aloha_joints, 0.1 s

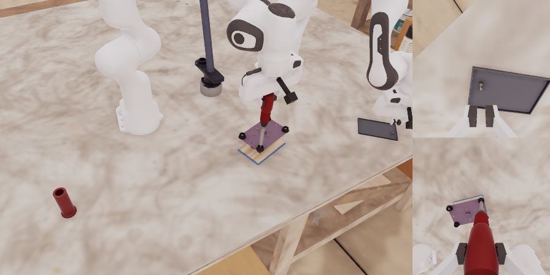R joints 22 -5 14 131 2 55 35, 468 -66 1055, 0 0 -100, 0 -100 0, 37. L joints -16 28 2 126 -3 26 -47, 596 490 821, 0 0 -100, -58 -81 0, 11. Camera 1107 -635 1705, -63 34 -70, 48 88 0
[-0.285, 0.480, 0.043, 2.205, -0.044, 0.457, -0.827, 0.14, 0.383, -0.094, 0.237, 2.279, 0.032, 0.951, 0.602, 0.46]

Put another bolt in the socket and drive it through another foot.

[-0.285, 0.480, 0.043, 2.205, -0.044, 0.457, -0.827, 0.14, 0.382, -0.090, 0.238, 2.285, 0.030, 0.939, 0.604, 0.34]
